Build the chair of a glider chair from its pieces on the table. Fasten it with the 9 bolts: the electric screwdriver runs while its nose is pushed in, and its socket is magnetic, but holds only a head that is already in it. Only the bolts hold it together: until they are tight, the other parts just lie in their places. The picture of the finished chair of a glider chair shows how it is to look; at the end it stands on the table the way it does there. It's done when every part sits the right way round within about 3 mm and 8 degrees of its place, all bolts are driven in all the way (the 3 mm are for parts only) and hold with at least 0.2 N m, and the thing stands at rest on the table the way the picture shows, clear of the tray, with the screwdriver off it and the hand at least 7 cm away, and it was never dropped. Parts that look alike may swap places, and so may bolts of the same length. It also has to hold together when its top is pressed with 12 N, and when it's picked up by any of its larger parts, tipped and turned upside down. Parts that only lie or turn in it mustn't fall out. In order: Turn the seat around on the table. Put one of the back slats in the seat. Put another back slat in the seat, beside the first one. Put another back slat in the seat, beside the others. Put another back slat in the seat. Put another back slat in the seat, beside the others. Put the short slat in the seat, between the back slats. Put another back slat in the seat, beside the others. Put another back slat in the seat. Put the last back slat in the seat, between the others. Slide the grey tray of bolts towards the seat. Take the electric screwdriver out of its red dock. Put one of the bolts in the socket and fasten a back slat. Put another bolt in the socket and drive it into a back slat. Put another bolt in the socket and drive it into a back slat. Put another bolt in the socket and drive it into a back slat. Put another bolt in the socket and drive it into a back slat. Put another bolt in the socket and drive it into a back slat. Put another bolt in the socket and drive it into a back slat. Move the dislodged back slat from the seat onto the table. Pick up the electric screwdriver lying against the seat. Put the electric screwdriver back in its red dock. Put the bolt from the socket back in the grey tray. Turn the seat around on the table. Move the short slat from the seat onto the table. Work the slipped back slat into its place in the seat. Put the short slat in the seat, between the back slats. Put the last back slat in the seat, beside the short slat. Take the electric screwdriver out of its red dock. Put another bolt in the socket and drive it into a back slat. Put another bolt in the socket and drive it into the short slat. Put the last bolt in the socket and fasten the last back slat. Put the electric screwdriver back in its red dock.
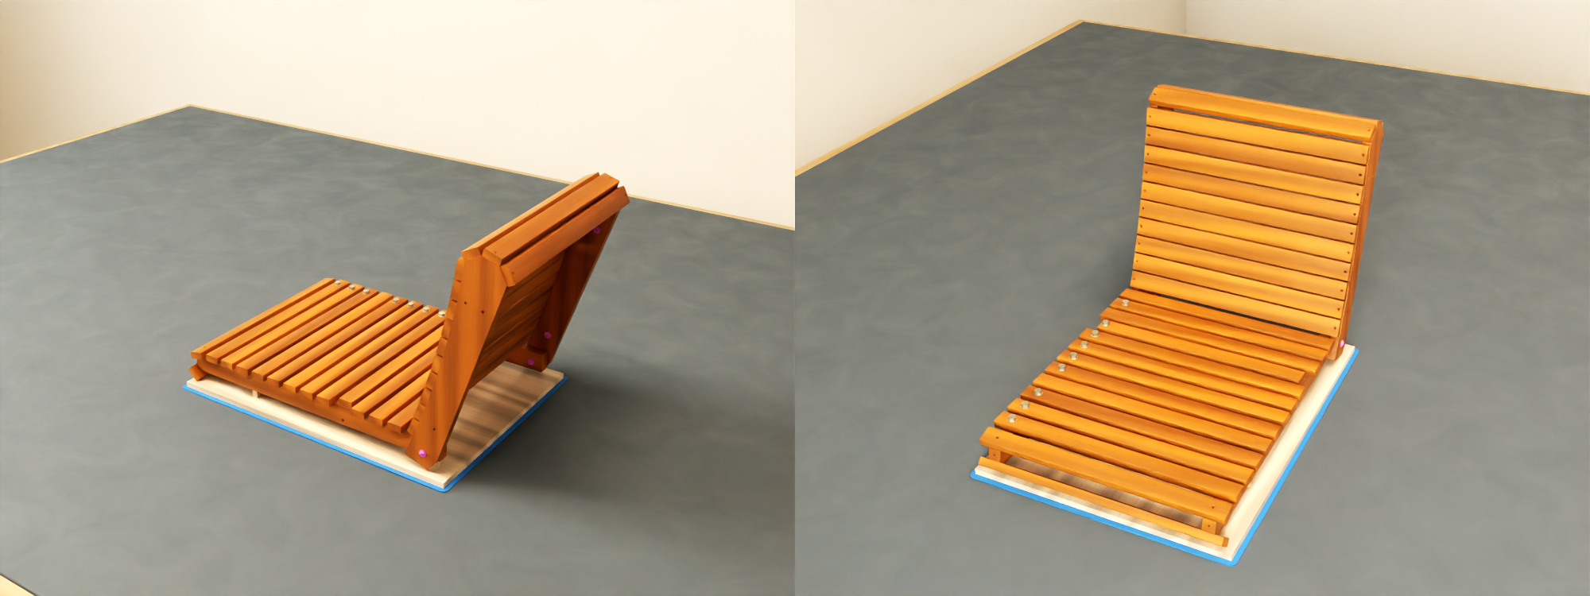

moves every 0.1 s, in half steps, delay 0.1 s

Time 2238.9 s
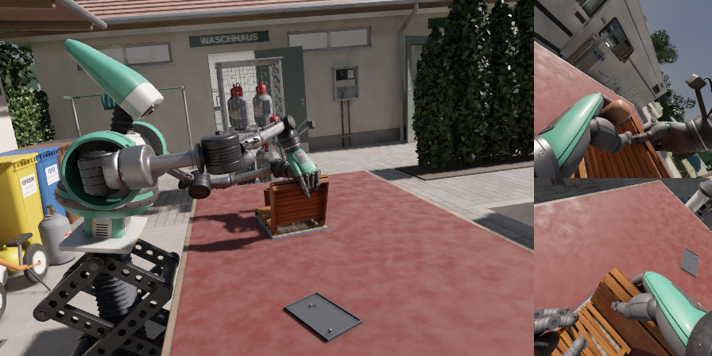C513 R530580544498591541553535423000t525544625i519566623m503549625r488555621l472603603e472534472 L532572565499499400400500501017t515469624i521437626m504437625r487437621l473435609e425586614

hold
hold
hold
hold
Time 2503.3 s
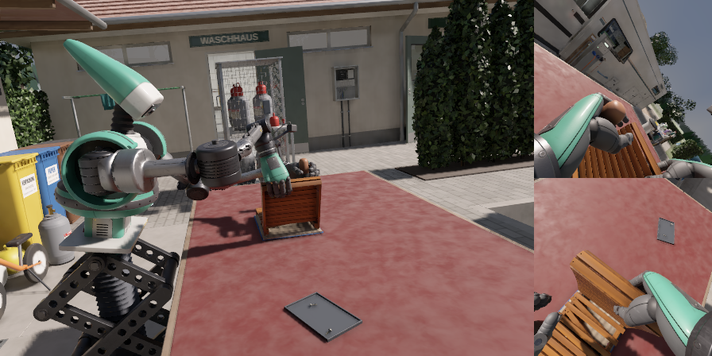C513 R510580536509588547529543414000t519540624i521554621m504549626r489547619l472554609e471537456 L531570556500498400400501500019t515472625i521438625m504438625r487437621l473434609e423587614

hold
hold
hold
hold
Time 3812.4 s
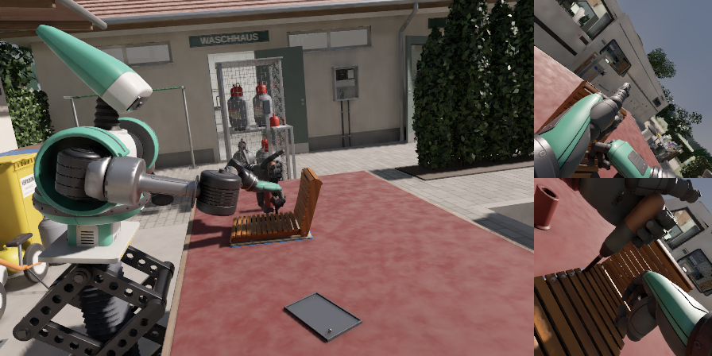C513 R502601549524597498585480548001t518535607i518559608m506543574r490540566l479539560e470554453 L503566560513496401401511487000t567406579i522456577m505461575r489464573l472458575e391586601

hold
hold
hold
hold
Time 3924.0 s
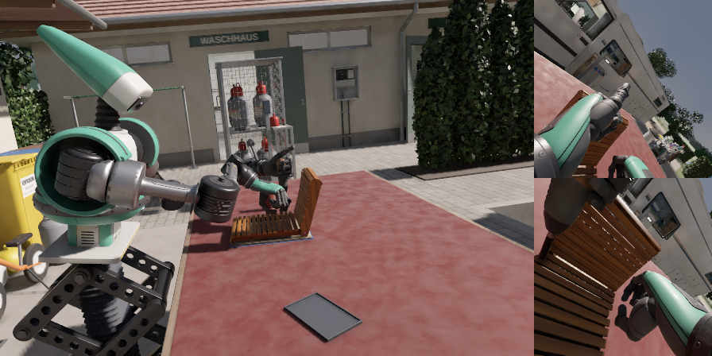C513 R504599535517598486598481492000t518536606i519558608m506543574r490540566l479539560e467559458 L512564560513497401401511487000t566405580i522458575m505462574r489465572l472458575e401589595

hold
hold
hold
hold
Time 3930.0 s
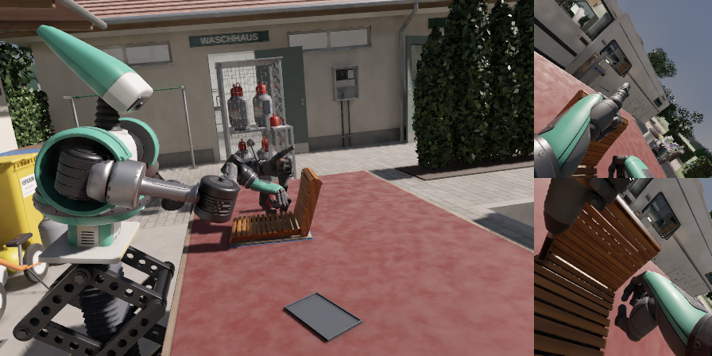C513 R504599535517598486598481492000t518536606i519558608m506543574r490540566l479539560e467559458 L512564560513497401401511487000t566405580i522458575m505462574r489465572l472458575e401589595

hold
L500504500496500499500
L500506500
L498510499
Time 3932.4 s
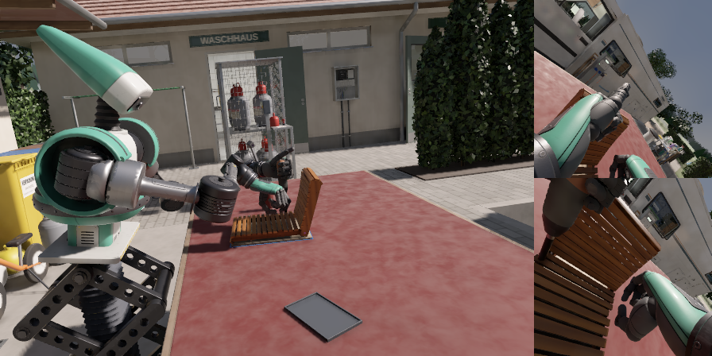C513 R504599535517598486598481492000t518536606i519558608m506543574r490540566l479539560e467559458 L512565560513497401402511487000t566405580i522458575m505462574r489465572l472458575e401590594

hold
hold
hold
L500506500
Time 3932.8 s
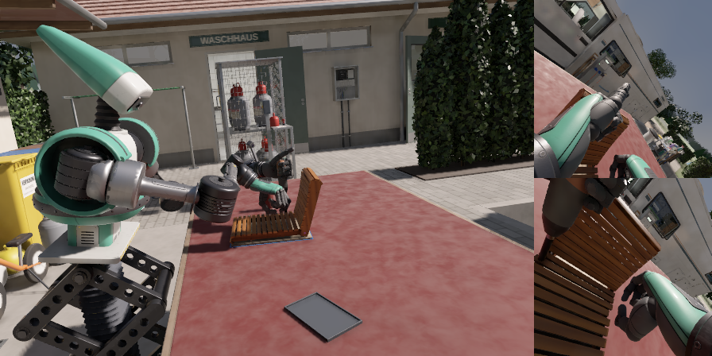C513 R504599535517598486598481492000t518536606i519558608m506543574r490540566l479539560e467559458 L512565560513497401402511487000t566405580i522458575m505462574r489465572l472458575e401590594

hold
hold
hold
L501506498
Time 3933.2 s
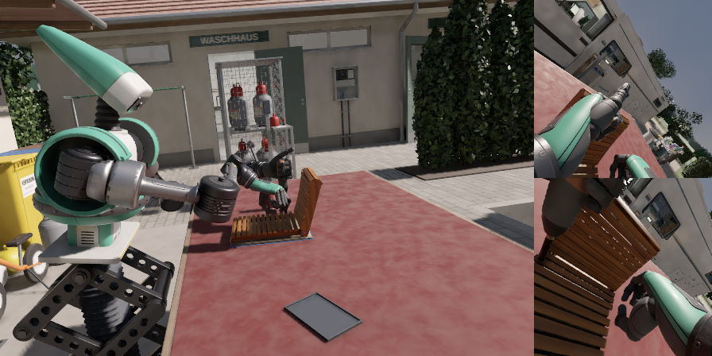C513 R504599535517598486598481492000t518536606i519558608m506543574r490540566l479539560e467559458 L512565561513496401402511487000t566405580i522458575m505462574r489465572l472458575e401590594

hold
hold
hold
hold
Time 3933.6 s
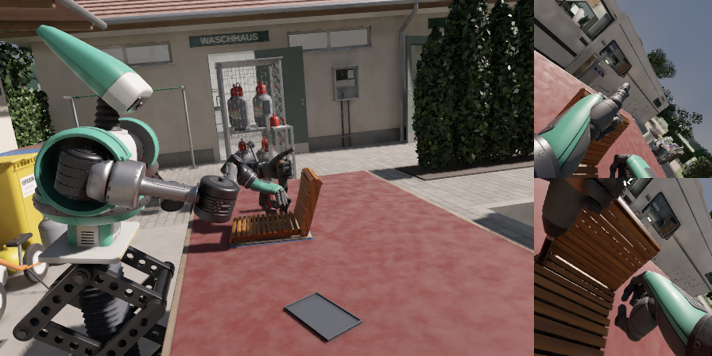C513 R504599535517598486598481492000t518536606i519558608m506543574r490540566l479539560e467559458 L512565560513497401402511487000t566405580i522458575m505462574r489465572l472458575e401590594

hold
hold
hold
hold
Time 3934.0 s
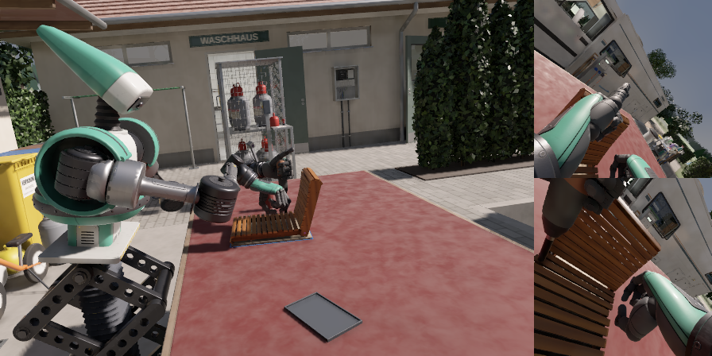C513 R504599535517598486598481492000t518536606i519558608m506543574r490540566l479539560e467559458 L512565560513497401402511487000t566405580i522458575m505462574r489465572l472458575e401590594

hold
L501504498496502499500r500500495l501501498
hold
hold
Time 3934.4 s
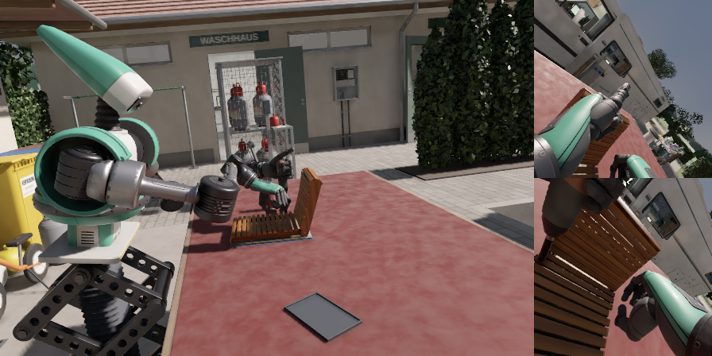C513 R504599535517598486598481492000t518536606i519558608m506543574r490540566l479539560e467559458 L512565561513496401402511486000t566405580i522458575m505462574r489465572l472458574e401590594

L500508500
L498512499
Li500500496
L501510498
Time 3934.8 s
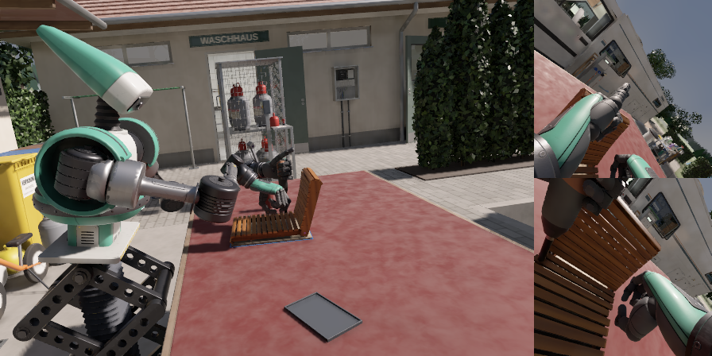C513 R504599535517598486598481492000t518536606i519558608m506543574r490540566l479539560e467559458 L512566561513496401402511487000t566405580i522458575m505462574r489465572l472458574e401590594

hold
hold
hold
hold
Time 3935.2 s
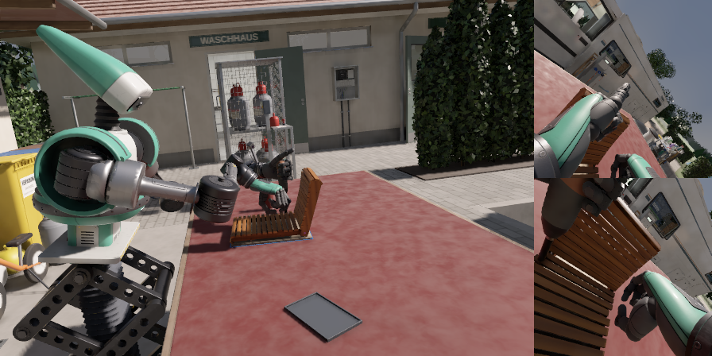C513 R504599535517598486598481492000t518536606i519558608m506543574r490540566l479539560e467559458 L512566561513496401402511487000t566405580i522458575m505462574r489465572l472458574e401591594

hold
hold
hold
hold
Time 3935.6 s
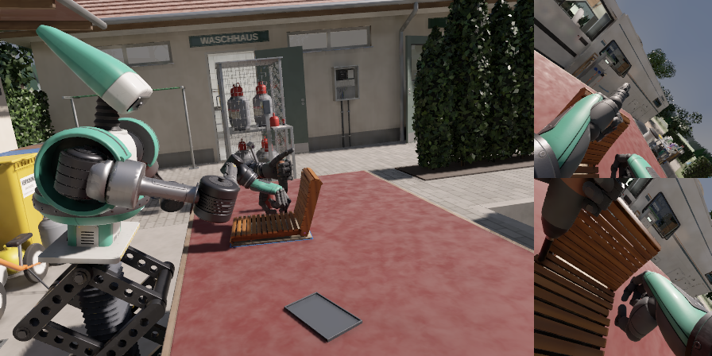C513 R504599535517598486598481492000t518536606i519558608m506543574r490540566l479539560e467559458 L512566561513497401402511487000t566405580i522458575m505462574r489465572l472458574e401591594

hold
hold
hold
hold
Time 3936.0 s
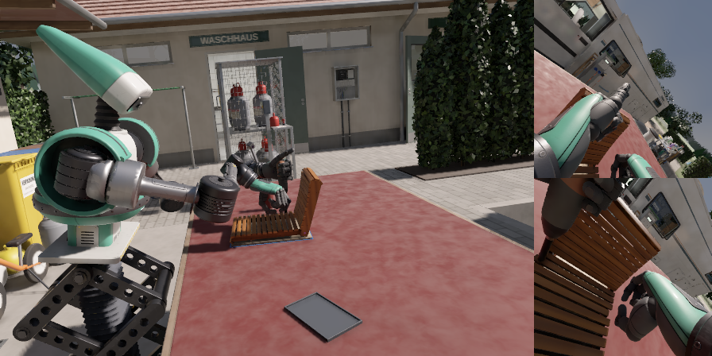C513 R504599535517598486598481492000t518536606i519558608m506543574r490540566l479539560e467559458 L512566561513497401402511487000t566405580i522458575m505462574r489465572l472458574e401591594

hold
hold
hold
hold
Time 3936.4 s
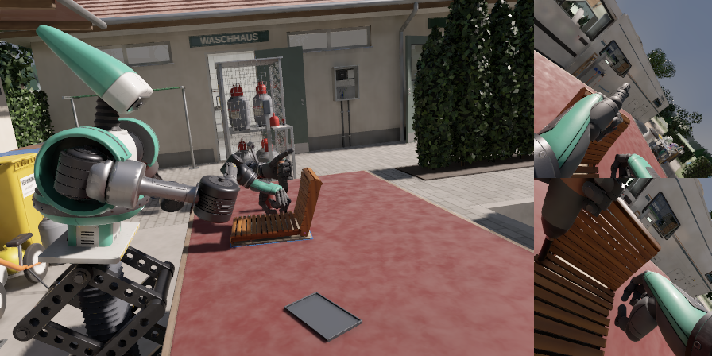C513 R504599535517598486598481492000t518536606i519558608m506543574r490540566l479539560e467559458 L512566561513497401402511487000t566405580i522458575m505462574r489465572l472458574e401591594

L501508498
L501496498499500502500
L498482499
L500474500500500500500
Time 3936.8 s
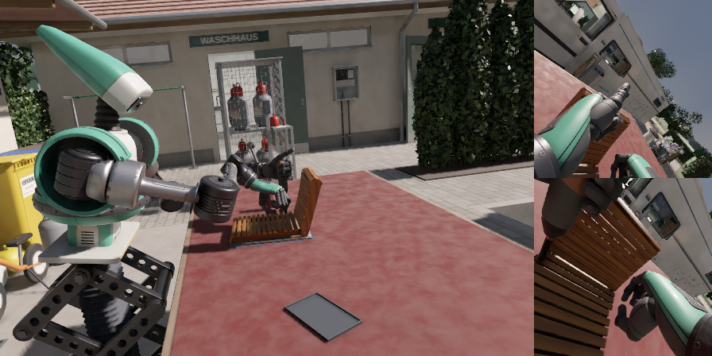C513 R504599535517598486598481492000t518536606i519558608m506543574r490540566l479539560e467559458 L512566560513497401401511487000t566405580i522458575m505462574r489465572l472458574e401590594

L500470500
L498474499
L498486499500500500500
hold
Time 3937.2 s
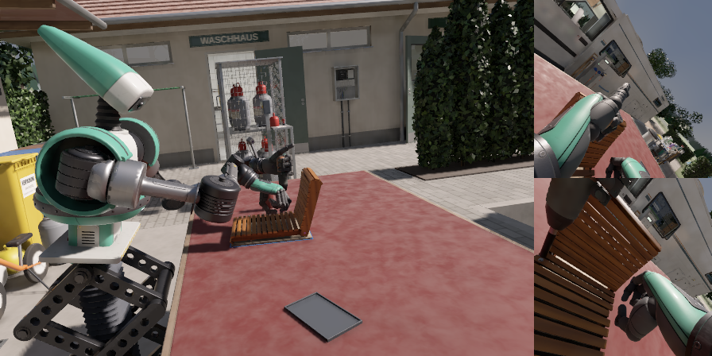C513 R504599535517598486598481492000t518536606i519558608m506543574r490540566l479539560e467559458 L512561560513497401401511487000t566405580i522459575m505462574r489465572l472458574e401589595

L500498500
L498498499
hold
hold
hold
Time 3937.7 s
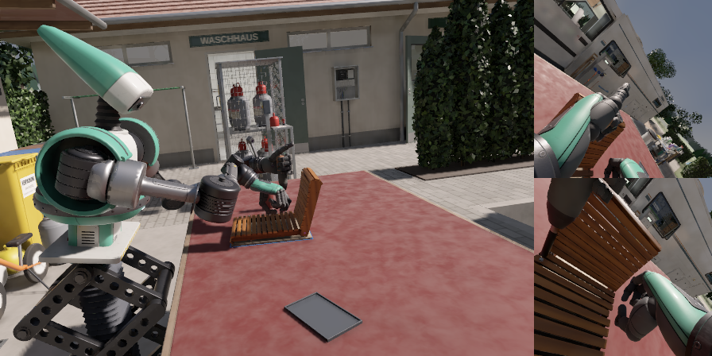C513 R504599535517598486598481492000t518536606i519558608m506543574r490540566l479539560e467559458 L512561560513496401401511487000t566405580i522459575m505462574r489465572l472458574e401589595

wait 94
L499490502
L498474503
L495462516502494501500
L490460537502488501500e479482525
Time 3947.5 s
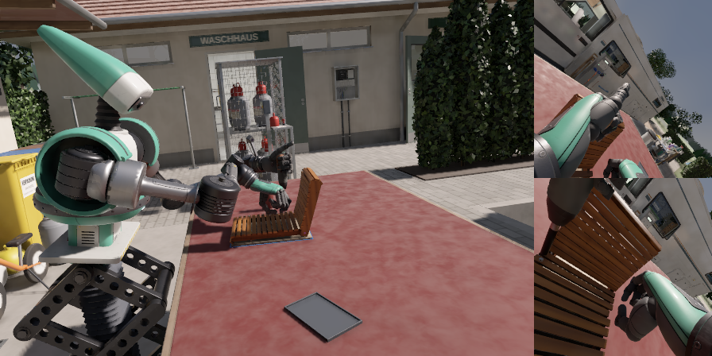C513 R504599535517598486598482492000t518536606i519558608m506543574r490540566l479539560e467559458 L512559561513496401401511487000t566405580i522459575m505462574r489465572l472458574e401588596

L484466564500480500500
L481468583501474498500
L481474595500470500500e450484525
L480474599500468500500
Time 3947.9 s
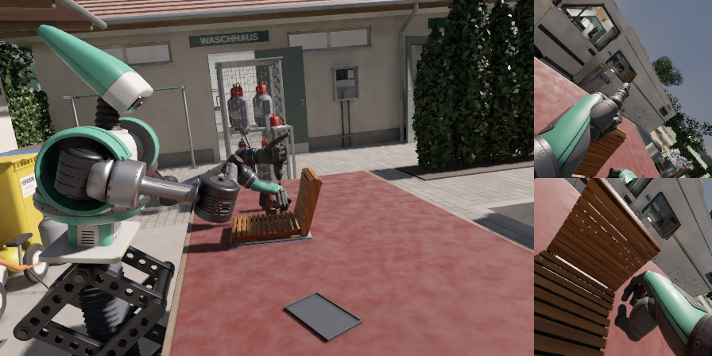C513 R504599535517598486598482492000t518536606i519558608m506543574r490540566l479539560e467559458 L510552572525496403404510475000t566405580i522459575m505462574r489465572l472458574e396586600

L480476597500470500500
L479478591500472500500
L481480583500474500500
L483482573500476500500e470484514
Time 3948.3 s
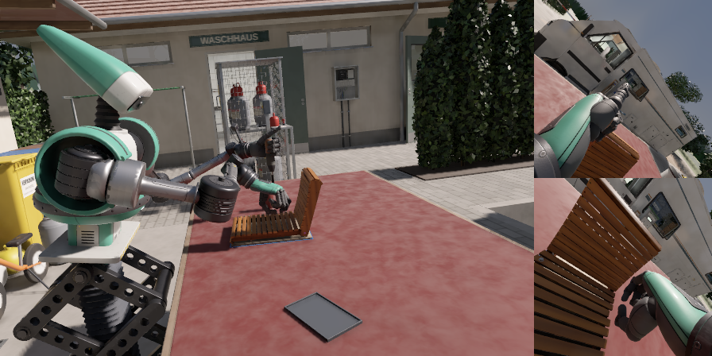C513 R504599535517598486598482492000t518536606i519558608m506543574r490540566l479539560e467559458 L507548592545496411411510455000t566405580i522459575m505462574r489465572l472458574e387583604

L487486561500480500500
L488492552499484502500
L492502538501488503500
L496512521502492501500
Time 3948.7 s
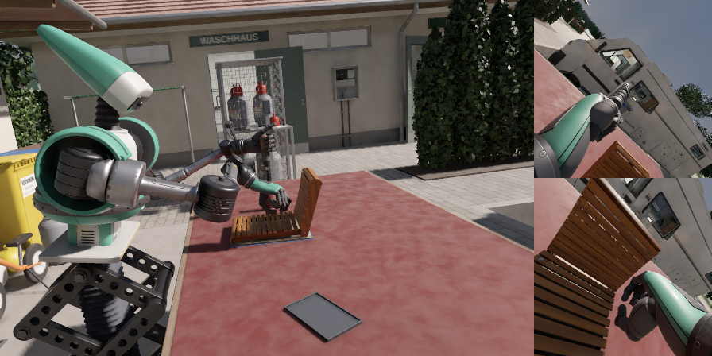C513 R504599535517598486598481492000t518536606i519558608m506543574r490540566l479539560e467559458 L505545605557495418419510442000t566405580i522459574m505462574r489465572l472458574e382581606

L497514508
L499508502
hold
hold
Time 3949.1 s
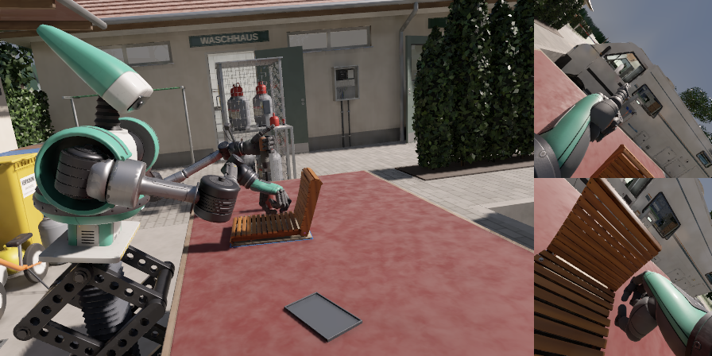C513 R504599535517598486598482492000t518536606i519558608m506543574r490540566l479539560e467559458 L504548609560495420421509440000t566405580i522459574m505462574r489465572l472458574e381582605

hold
hold
hold
L498498499
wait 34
L499500497
L497502493
L495508492
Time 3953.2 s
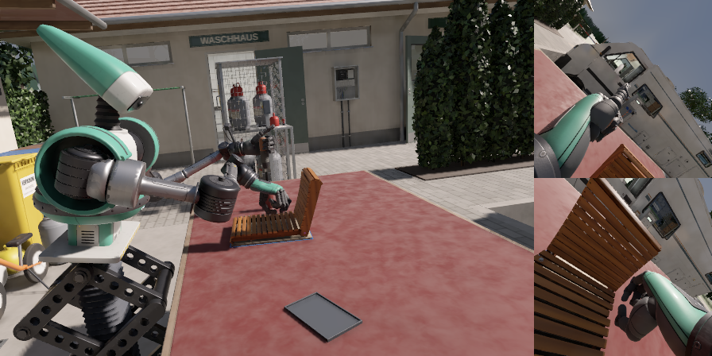C513 R504599535517598486598481492000t518536606i519558608m506543574r490540566l479539560e467559458 L504548608560495420421509440000t566405580i522459574m505462574r489465572l472458574e381582605

L496512495
L498518499
L500520500
L500520500
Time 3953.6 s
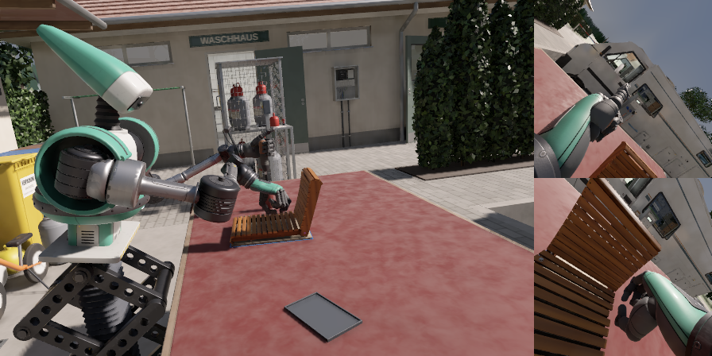C513 R504599535517598486598481492000t518536606i519558608m506543574r490540566l479539560e467559458 L504551608560495420421510440000t566405580i522459574m505462574r489465572l472458574e380583603

L499520497
L499516497
L498508499
hold
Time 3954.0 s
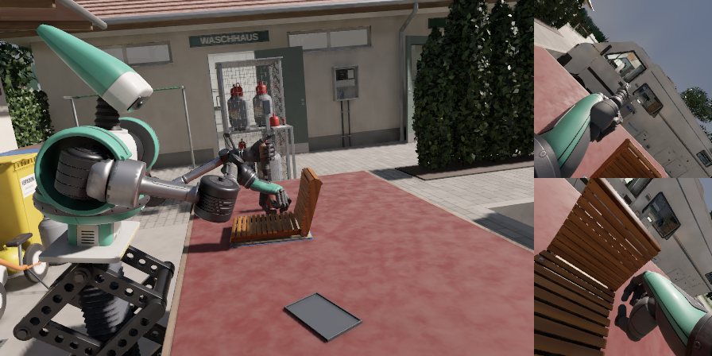C513 R504599535517598486598481492000t518536606i519558608m506543574r490540566l479539560e467559458 L504555607560495420421509440000t566405580i522459574m505462574r489465572l472458574e381586601

hold
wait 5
L500506500
L500522500
L499540497
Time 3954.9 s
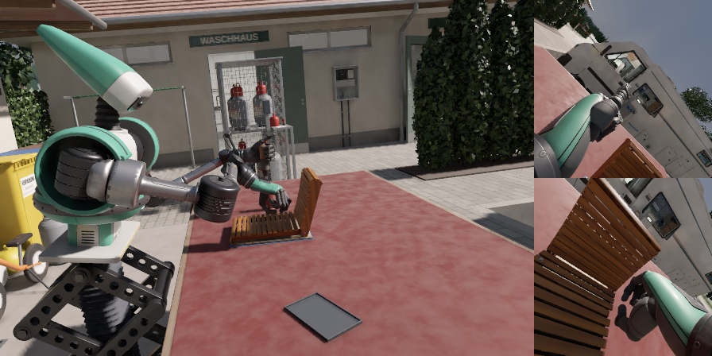C513 R504599535517598486598481492000t518536606i519558608m506543574r490540566l479539560e467559458 L504556608560495420421510440000t566405580i522459574m505462574r489465572l472458574e381586601

L499548497
L498550499
L498544499502500501500
L498536499e498510489
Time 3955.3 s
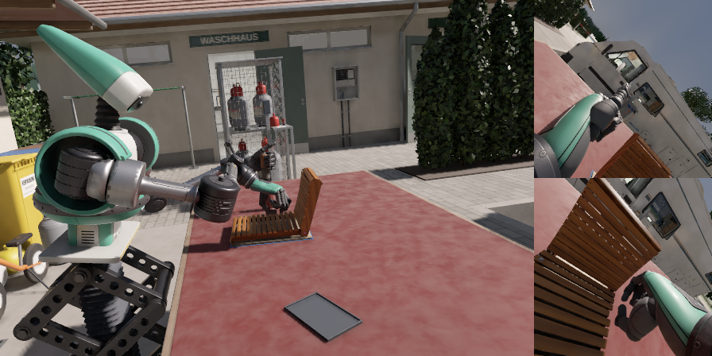C513 R504599535517598486598481492000t518536606i519558608m506543574r490540566l479539560e467559458 L504566608560495420421509440000t566405580i522459574m505462574r489465572l472458574e381590596

L498522499i500500496
L500514500
L500508500
L501510498
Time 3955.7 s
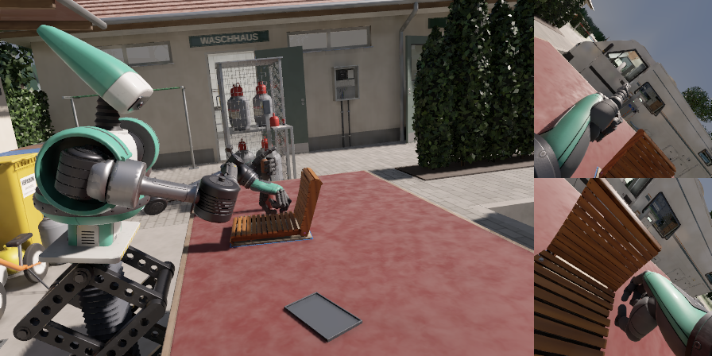C513 R504599535517598486598481492000t518536606i519558608m506543574r490540566l479539560e467559458 L504570607560495420421510440000t566405580i522459574m505462574r489465572l472458574e381592594

L500512500
L500514500
L500514500
L500516500
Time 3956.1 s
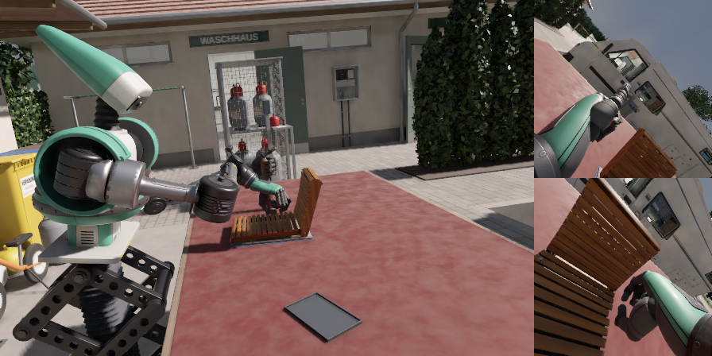C513 R504599535517598486598481492000t518536606i519558608m506543574r490540566l479539560e467559458 L504570607560497420421510440000t566405580i522459574m505462574r489465572l472458574e382592594

hold
hold
hold
Lm500499495
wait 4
L501512503
L501502503
L503496502
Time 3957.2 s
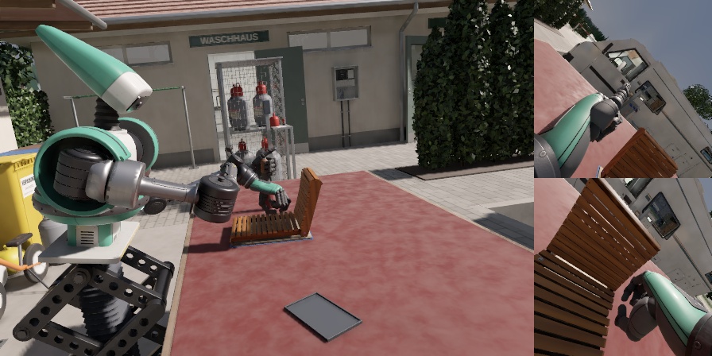C513 R504599535517598486598481492000t518536606i519558608m506543574r490540566l479539560e467559458 L504571607560497420421510440000t566405580i522459574m505462574r489465572l472458574e381592594

L508498503
L512502503
L508502505
L502498508
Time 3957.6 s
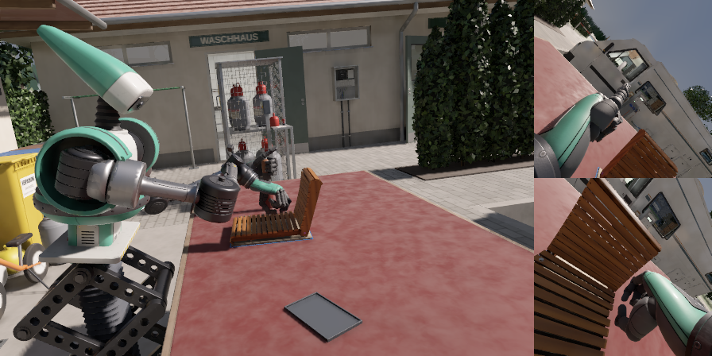C513 R504599535517598486598481492000t518536606i519558608m506543574r490540566l479539560e467559458 L505571608560496420421509440000t566405580i522459574m505462574r489465572l472459574e383592594

L495498508
L491498506
L490498505
L489498502
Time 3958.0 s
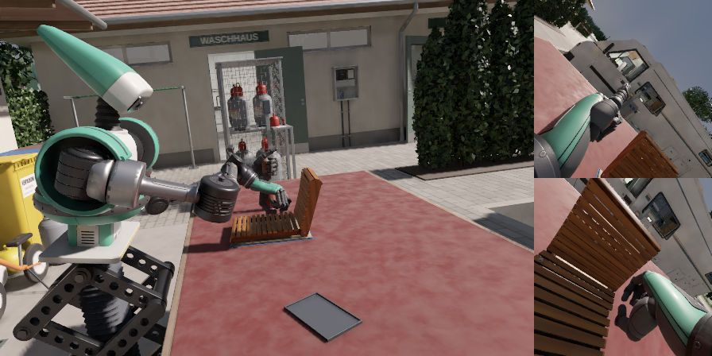C513 R504599535517598486598481492000t518536606i519558608m506543574r490540566l479539560e467559458 L505571609560495420421509440000t566405580i522459574m505462574r489465572l472459574e383592594

L487498501l500501498
L487500498
L488500497
L489500495
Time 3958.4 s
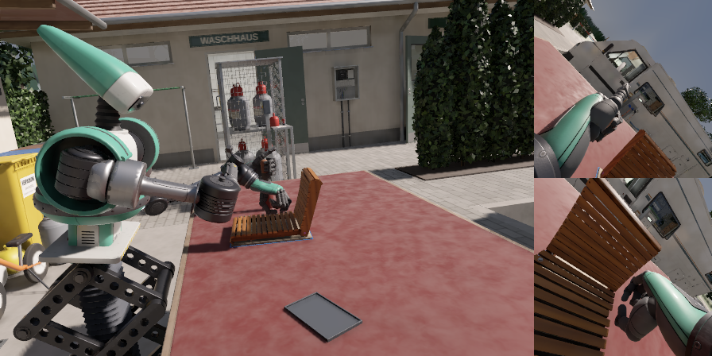C513 R504599535517598486598482492000t518536606i519558608m506543574r490540566l479539560e467559458 L503571609560494420421510440000t566405579i522459574m505462574r489465572l472458575e382593593

L492500495i500500496
L494500491
L497500491
L498500489
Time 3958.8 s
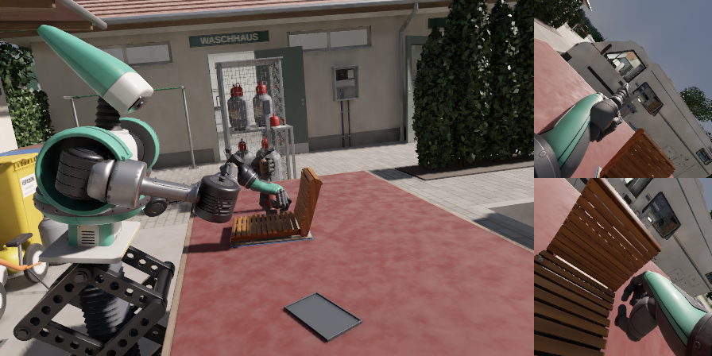C513 R504599535517598486598482492000t518536606i519558608m506543574r490540566l479539560e467559458 L502571608559494420421511440000t566405580i522459574m505462574r489465572l472458575e381593592

L500500488
L503500488
L507500490
L508500491
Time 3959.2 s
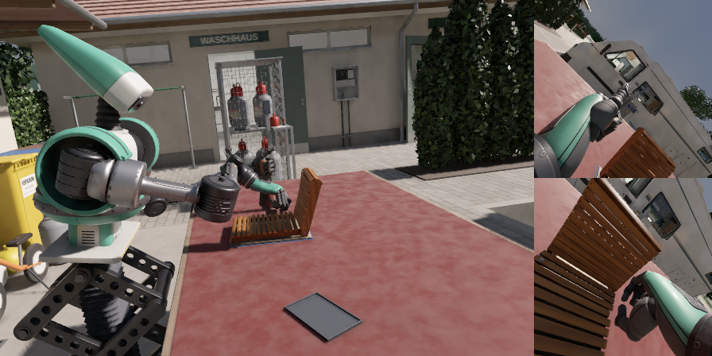C513 R504599536517598486598481492000t518536606i519558608m506543574r490540566l479539560e467559458 L503571607559496420420512441000t566405580i522459574m505462574r489465572l472459574e381593593

L509500494
L509500497
L508498498
L509498501m501499495
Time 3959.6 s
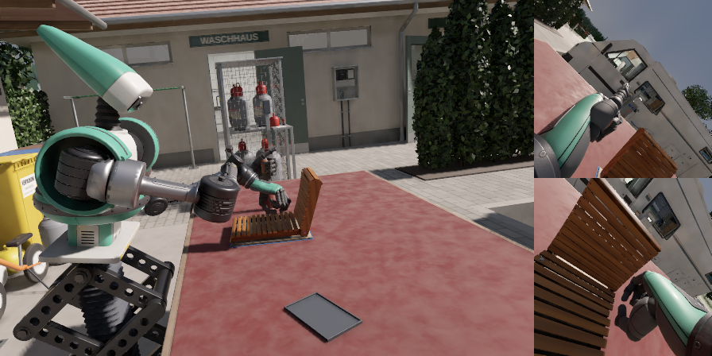C513 R504599536517598486598481492000t518536606i519558608m506543574r490540566l479539560e467559458 L504571607560497420421511440000t566405580i522459574m505462574r489465572l472459574e382592594

L505498503
L504498505
L500498507m500499494
L497498505e498498503
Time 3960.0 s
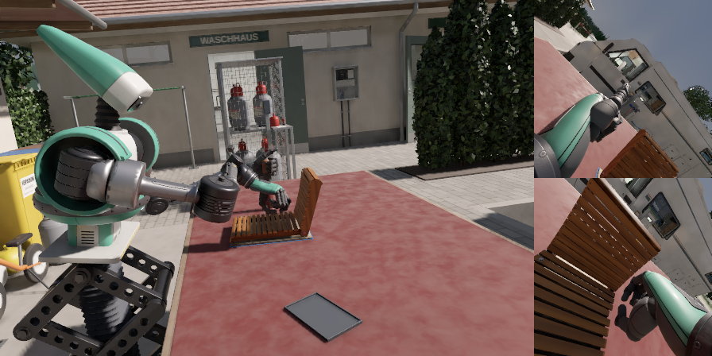C513 R504599535517598486598481492000t518536606i519558608m506543574r490540566l479539560e467559458 L505571608560496420421509440000t566405579i522459574m505462573r489465572l472459574e383592594

L491498499
L490498493
L492496495
hold
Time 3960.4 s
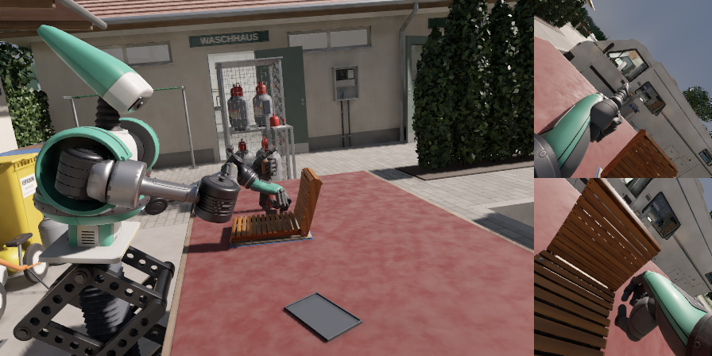C513 R504599535517598486598482492000t518536606i519558608m506543574r490540566l479539560e467559458 L504571608560496420421509440000t566405579i522460574m505463573r489465572l472459574e382592594

hold
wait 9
L498500499
hold
L498502499
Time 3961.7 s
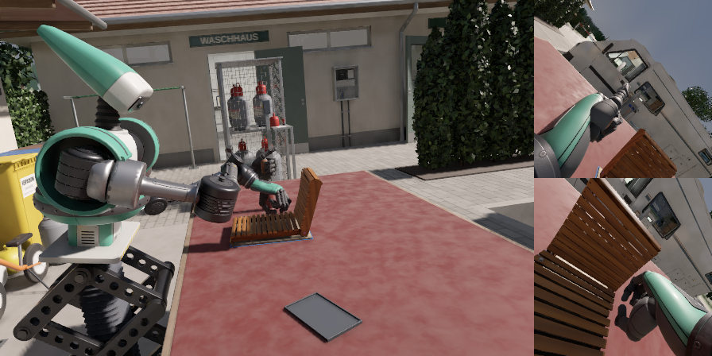C513 R504599535517598486598481492000t518536606i519558608m506543574r490540566l479539560e467559458 L504571608560495420421510440000t566405579i522460574m505463573r489465572l472459574e382592594

L499502497
L499504497
L498504499
L498504499
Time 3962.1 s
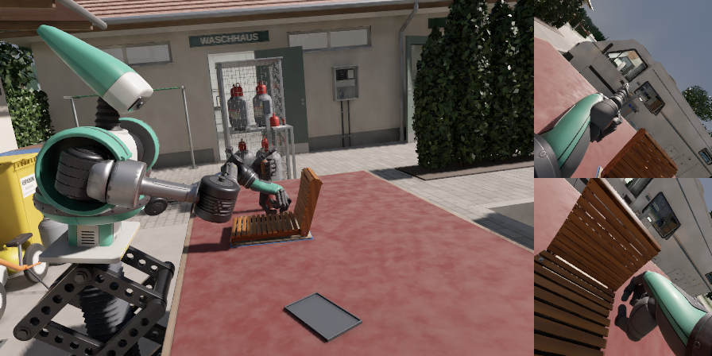C513 R504599535517598486598481492000t518536606i519558608m506543574r490540566l479539560e467559458 L504572608560496420421510440000t566405580i522460574m505463573r489465572l472459574e382592594

L498504499
L498504499
hold
hold
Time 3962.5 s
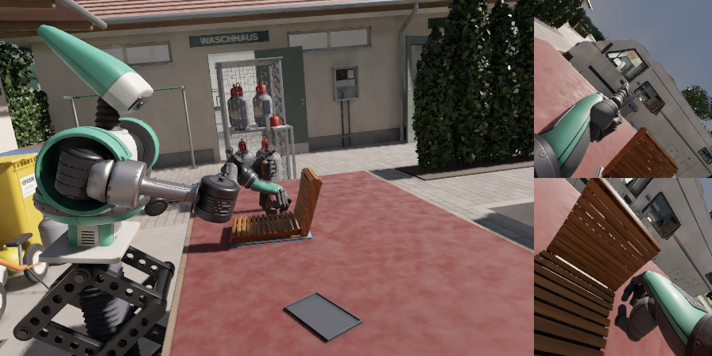C513 R504599535517598486598481492000t518536606i519558608m506543574r490540566l479539560e467559458 L504572608559496420420511440000t566405580i522460574m505463573r489465572l472459574e382593593

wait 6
Rt500494500i499506500 L498502499496498502500i500499500m500498499r500498500l500499500
Rt499488500i498512500 Li500489513m500487519r499487517l499493507
Rt499485501i498516500 Li501470528m500468531r498468529l497479514
Rt498486502i498515500 Li503467526m500460532r499461529l497477513
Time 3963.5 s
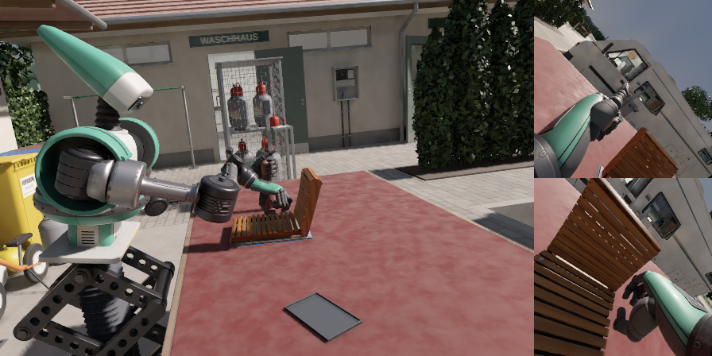C513 R504599535517598486598481492012t517528606i518566608m506543574r490540566l479539560e467559458 L504573608560495420420510440000t566405580i520454582m505457584r488459582l472455579e382593593

Rt499490501 Li503473516m500469517r499474515l497481509
Rt499494500 Li499487505m500483507r499488506l498490504
Rt499497499 Li499492502m500491503r499493502
Rt500499499
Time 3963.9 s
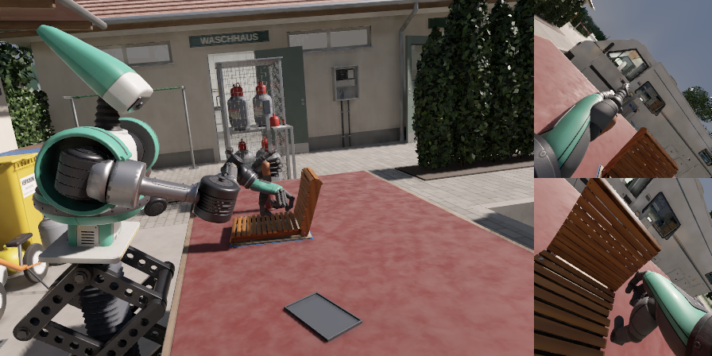C513 R504599535517598486598481492030t516516608i516578608m506543574r490540566l479539560e467559458 L504573608560495420421509440000t565405580i523423605m505420609r487427605l468432591e382593593

L498500503i500497500
L498500511
L496500524
L494498539
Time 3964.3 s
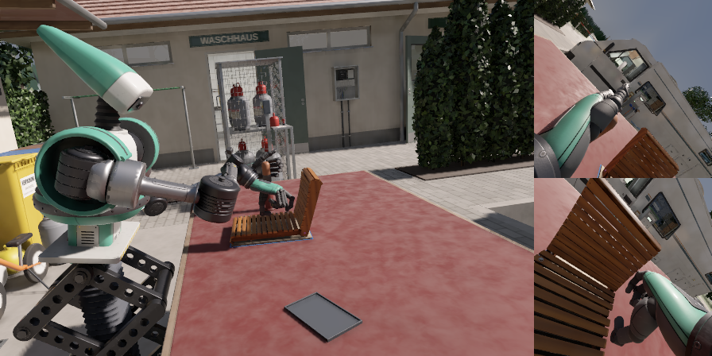C513 R504599535517598486598481492030t516516607i516578608m506543574r490540566l479539560e467559458 L503573609560495420421509440000t565405580i523419605m505416611r487422606l468432591e382593593

L491498558
L488498573
L486498579
L486498579e522476529
